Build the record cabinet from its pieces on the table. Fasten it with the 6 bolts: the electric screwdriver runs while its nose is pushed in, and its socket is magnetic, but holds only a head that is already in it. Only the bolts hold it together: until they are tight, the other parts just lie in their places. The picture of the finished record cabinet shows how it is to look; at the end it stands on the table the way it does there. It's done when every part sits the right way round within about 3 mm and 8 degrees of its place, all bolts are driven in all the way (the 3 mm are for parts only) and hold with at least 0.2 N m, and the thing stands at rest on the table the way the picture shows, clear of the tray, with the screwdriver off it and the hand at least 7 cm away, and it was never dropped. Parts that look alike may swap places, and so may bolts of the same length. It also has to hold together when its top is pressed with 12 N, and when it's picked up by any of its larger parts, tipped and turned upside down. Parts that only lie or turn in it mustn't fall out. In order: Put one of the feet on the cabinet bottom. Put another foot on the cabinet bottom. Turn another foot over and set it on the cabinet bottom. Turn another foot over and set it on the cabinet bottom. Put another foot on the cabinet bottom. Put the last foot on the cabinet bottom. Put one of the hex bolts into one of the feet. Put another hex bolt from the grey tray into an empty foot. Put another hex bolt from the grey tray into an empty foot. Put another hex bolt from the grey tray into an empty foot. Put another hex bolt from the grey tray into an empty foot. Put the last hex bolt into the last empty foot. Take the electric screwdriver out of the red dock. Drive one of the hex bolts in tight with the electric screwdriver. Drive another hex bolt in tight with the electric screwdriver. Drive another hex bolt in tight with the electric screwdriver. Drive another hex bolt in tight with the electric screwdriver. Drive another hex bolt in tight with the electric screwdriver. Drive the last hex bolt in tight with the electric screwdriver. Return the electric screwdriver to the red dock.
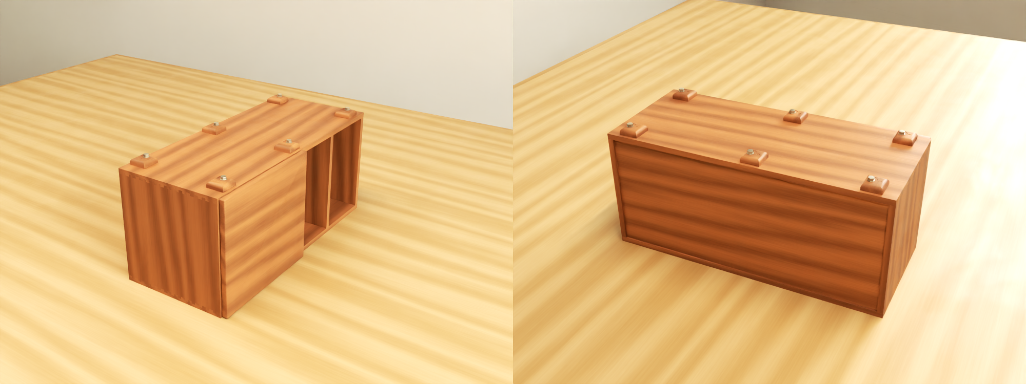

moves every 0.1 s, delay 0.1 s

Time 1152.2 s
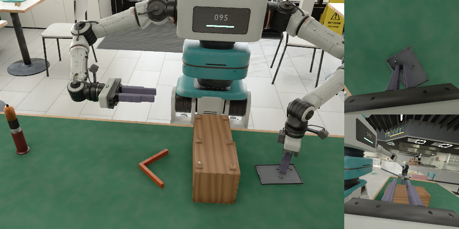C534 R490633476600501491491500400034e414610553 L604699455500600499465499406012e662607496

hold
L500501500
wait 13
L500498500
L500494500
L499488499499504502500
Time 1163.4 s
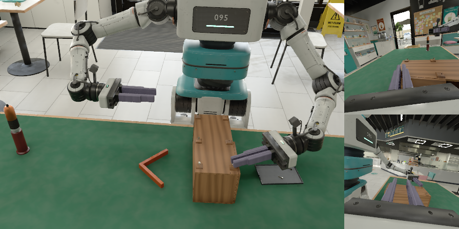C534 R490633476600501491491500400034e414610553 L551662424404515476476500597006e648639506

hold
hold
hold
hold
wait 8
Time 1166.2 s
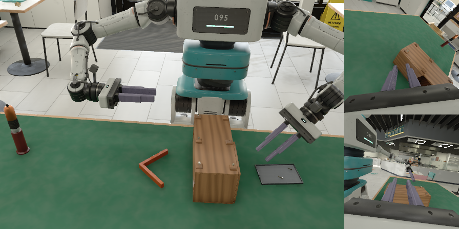C534 R490633476600501491491500400034e414610553 L576663434431568476431449552030e671605505

L527522509520474485500
L526522509518472485500
L525522509516471485500
L526523509513471485500e490497487
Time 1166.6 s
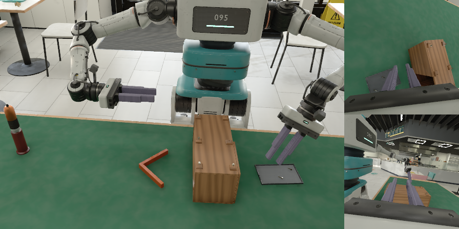C534 R490633476600501491491500400034e414610553 L588672438457588478410457506030e670601503

L525523508511470485500
L522523508509469484500
L519524507506470484500
L516524506503472485500
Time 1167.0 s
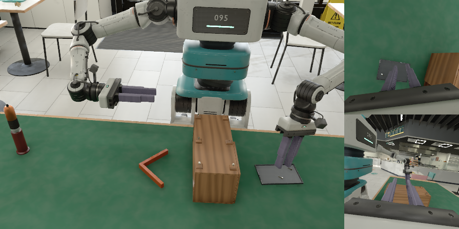C534 R490633476600501491491500400034e414610553 L598682442488598482411481458030e665602497

L512521504501476488500
L506516501500483491500
L503512500500490494500
L501509500
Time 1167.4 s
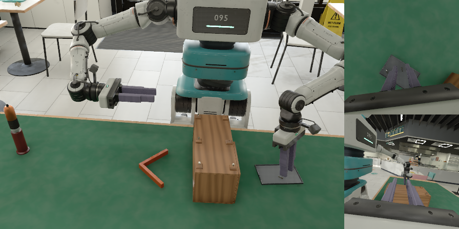C534 R490633476600501491491500400034e414610553 L603691444512598485429498429030e656606490

L501506500
hold
hold
hold
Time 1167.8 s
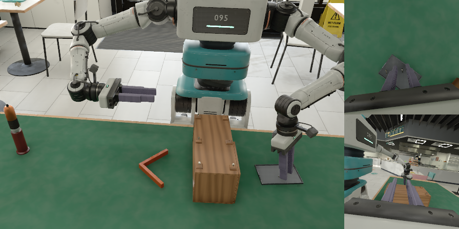C534 R489633476600501491491500400034e414610553 L603694444515598485432499427030e655608489

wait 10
L500500500500500500480
L500502500
L500506501500499500500
L500508501500498500500
L500507501
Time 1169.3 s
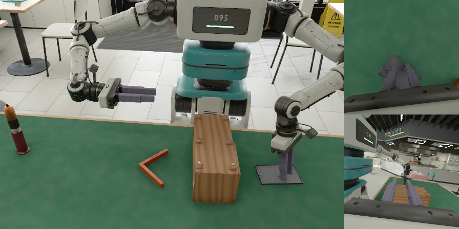C534 R490633476600501491491500400034e414610553 L603695444515598485432499426020e655608490

L500506500500499500500
L500505500
L500504500
hold
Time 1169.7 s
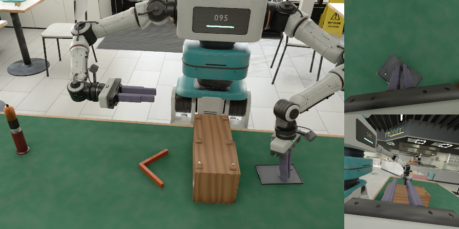C534 R490633476600501491491500400034e414610553 L603698444515598486433499425010e654609489

L500502499
L500503499
L500503500
L500502501
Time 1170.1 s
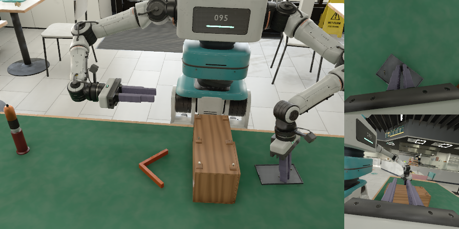C534 R489633476600501491491500400034e414610553 L603699444515598485433499425010e654610489

L501502500
hold
hold
L501501501501500500490
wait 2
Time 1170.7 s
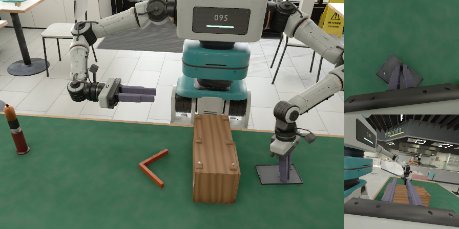C534 R489633476600501491491500400034e414610553 L603699444515598486433499426010e654610490

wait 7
L500502500
hold
hold
hold
hold
hold
hold
L500501500
L500498500
L500494500
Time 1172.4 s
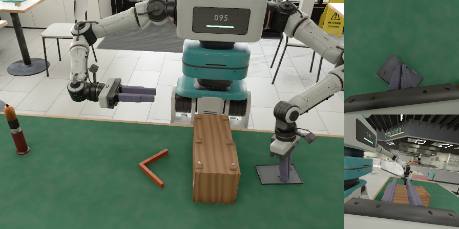C534 R489633476600501491491500400034e414610553 L603699444515598486433500426006e654610489

L499487500500504502500
L496482500502510505500e510487504
L492477501504518508500
L488474503504525511500
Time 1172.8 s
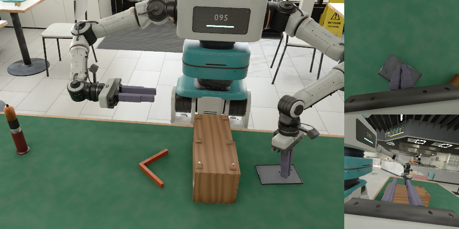C534 R489633476600501491491500400034e414610553 L602693444509599487426498433006e656607490

L484473503503530513500
L482473503502532514500
L480474504500532515500
L479476506497532516500
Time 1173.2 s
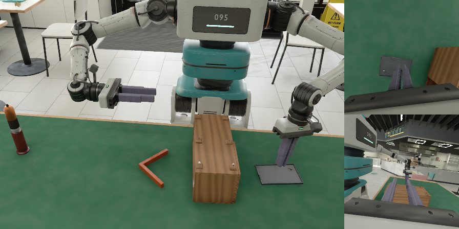C534 R489633476600501491491500400034e414610553 L596681445484598492406483472006e663602495

L479476506495532517500
L478476506493532517500
L478477505491530517500
L477478506489529517500
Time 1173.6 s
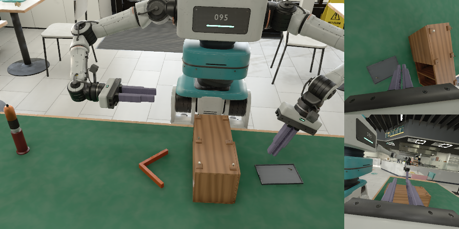C534 R490633476600501491491500400034e414610553 L586670448458590497411459520006e668601500

L476478506487529518500
L474479507485528518500
L474480507483526519500
L474481508481524519500
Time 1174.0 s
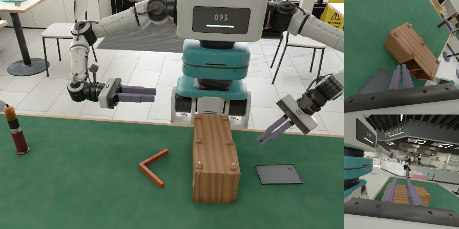C534 R490633476600501491491500400034e414610553 L576661450435576503442448563006e669603503

L472483508479523519500e500511503
L470485507478522520500
L471491506477520520500
L473497505477517520500
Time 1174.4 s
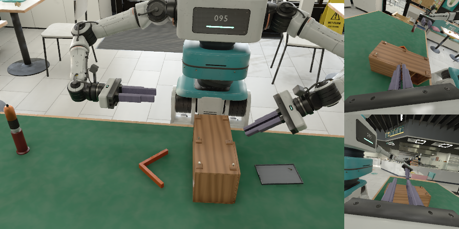C534 R489633476600501491491500400034e414610553 L564654453417556507482462591006e669609504

L478502503477514520500
L485504501478512518500
L491505501482508513500
L494504501488505509500
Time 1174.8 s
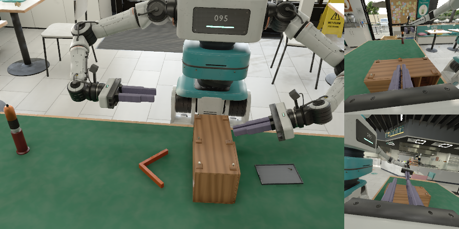C534 R489633476600501491491500400034e414610553 L555656453406534510508493599006e664621506

L497502501494502505500
L499501501498501501500
hold
hold
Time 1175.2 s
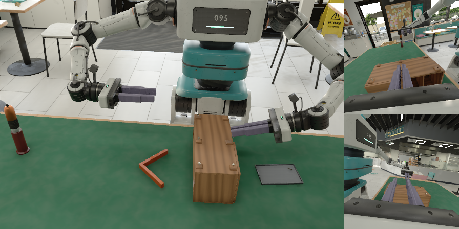C534 R490633476600501491491500400034e414610553 L554656454405529510511502599006e663626507

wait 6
L497502500
L493506501
L492507501
L495506500
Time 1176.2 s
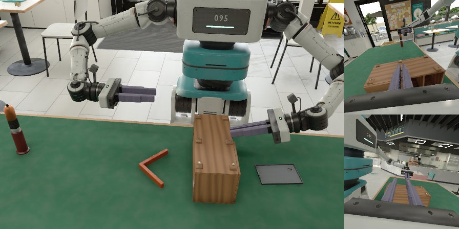C534 R490633476600501491491500400034e414610553 L553658454405530510511502599006e662626506

L498505500
hold
L499502500
L499502500
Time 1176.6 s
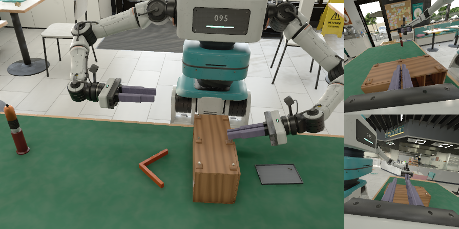C534 R490633476600501491491500400034e414610553 L551659454405529510511502599006e661627506

L500502500
L500502500
L499503500
hold
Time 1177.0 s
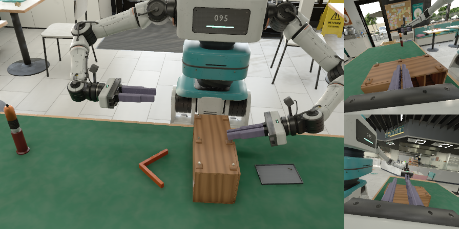C534 R490633476600501491491500400034e414610553 L551660454405529510511502599006e660628506

L498503500
hold
L499503500500500501500
L499503500500500504500
L500503500501500507500
L501503500501500510500
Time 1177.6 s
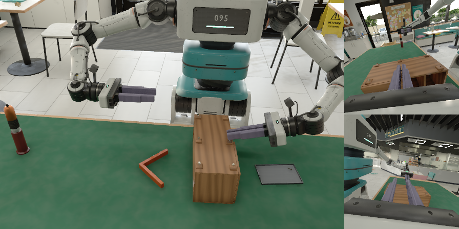C534 R490633476600501491491500400034e414610553 L551660454404526510511502599006e660629506

L501504500501500511500
L501504500501500510500
L501505500502500508500
L501505500502500507500
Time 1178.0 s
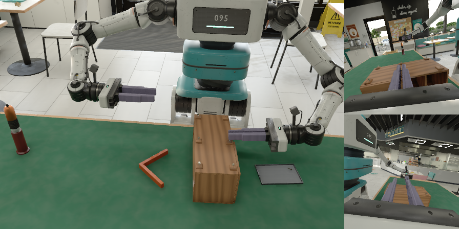C534 R490633476600501491491500400034e414610553 L552660454401509511511503599006e656636509

L501505500501500504500
hold
hold
hold
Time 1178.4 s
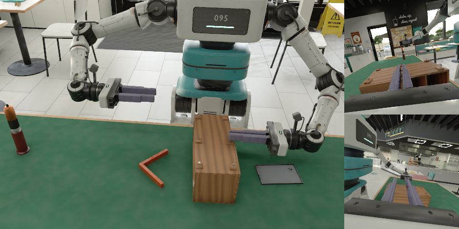C534 R490633476600501491491500400034e414610553 L552660454401501511511503599006e654639510

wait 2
L499504501
L499502502
L499501502500500496500
L498499502499500493500
L499497500498500489500
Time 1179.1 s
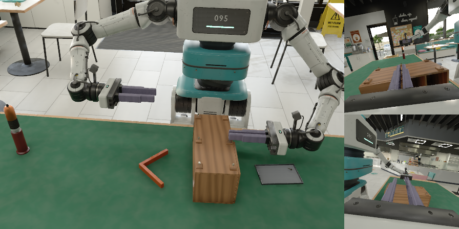C534 R490633476600501491491500400034e414610553 L552660454401504511511502599006e655638510

L498498500499500486500
L498500500499500486500
L499501500498500488500
L500502500499500492500
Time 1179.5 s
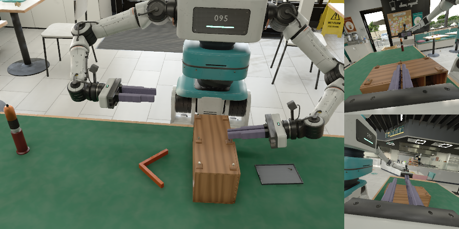C534 R490633476600501491491500400034e414610553 L551659454403522510511502599006e660631508

L500502500
L500502500
L499502500
hold
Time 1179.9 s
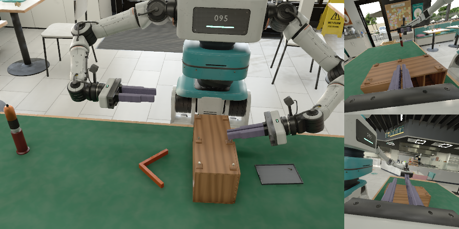C534 R490633476600501491491500400034e414610553 L551660454405529510511502599006e661628506

L499502500
L499502500
L499502500
L499502500500500501500
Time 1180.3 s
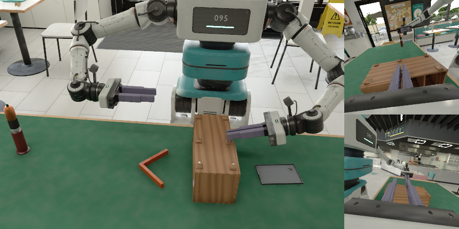C534 R489633476600501491491500400034e414610553 L551660454405529510511502599006e660628506

L500501500500500505500
L501501500501500508500
L502501500501500510500
L502501500501500511500e493511506
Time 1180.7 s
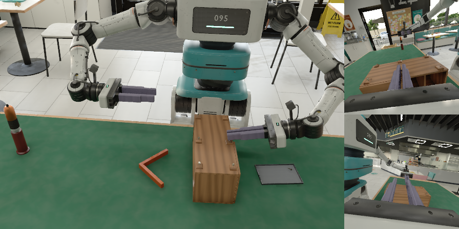C534 R490633476600501491491500400034e414610553 L551660454403520510511502599006e659631508

L502501500501500511500
L502501500501500509500
L502500500501500508500
L501500500501500505500
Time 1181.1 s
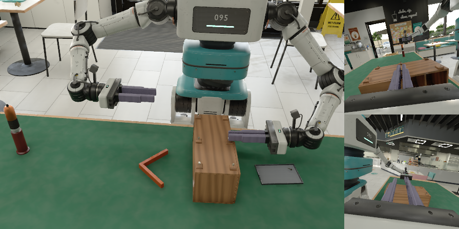C534 R489633476600501491491500400034e414610553 L552661454401505510511503599006e656636510

hold
hold
hold
hold
L500500500500500501500
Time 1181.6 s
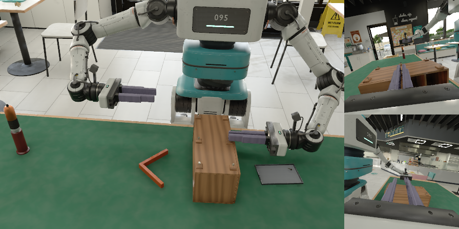C534 R490633476600501491491500400034e414610553 L552661454401502511511503599006e654638511

L500500500500500502500
L500501499501500504500
L500502499501500504500
L500502500500500504500
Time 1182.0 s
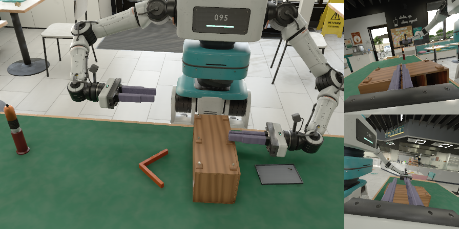C534 R490633476600501491491500400034e414610553 L552661454401499511511502599006e653639511

L500502500
L500501500500500501500
hold
hold
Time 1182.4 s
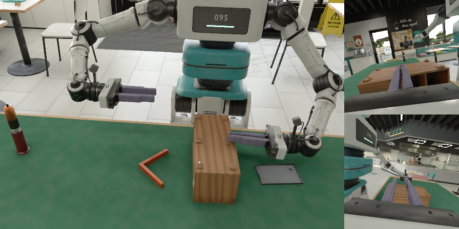C534 R490633476600501491491500400034e414610553 L552662454401495511511503599006e651641511

hold
hold
hold
hold
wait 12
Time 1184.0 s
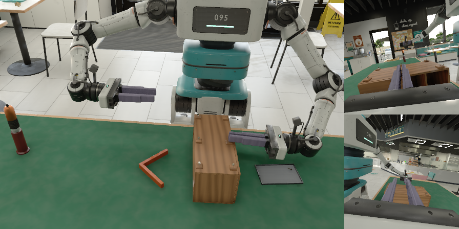C534 R490633476600501491491500400034e414610553 L552662454401495511510503599006e651641511

hold
hold
hold
hold
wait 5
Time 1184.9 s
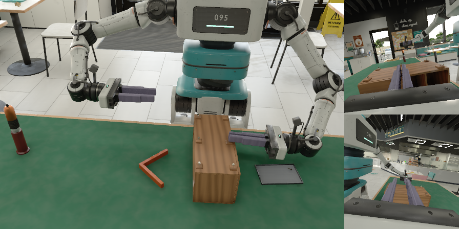C534 R490633476600501491491500400034e414610553 L552662454401495511510503599006e651641511

hold
hold
hold
hold
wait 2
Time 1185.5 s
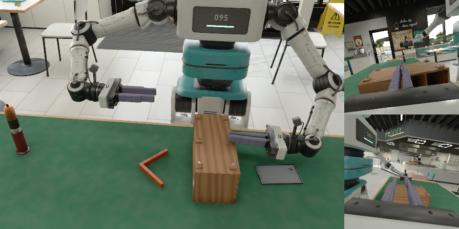C534 R490633476600501491491500400034e414610553 L552662454401495511510503599006e651641511

hold
hold
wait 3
L500501500500500500514
L500501500500500500509
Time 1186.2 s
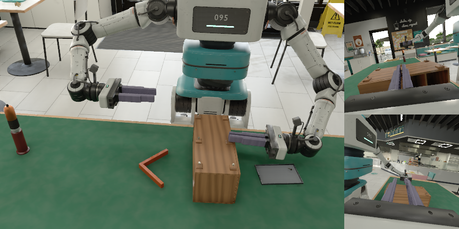C534 R490633476600501491491500400034e414610553 L552662454401495511510503599006e651641511

L500500500
L501495500
L502490500501500499500
L506484500503500497500
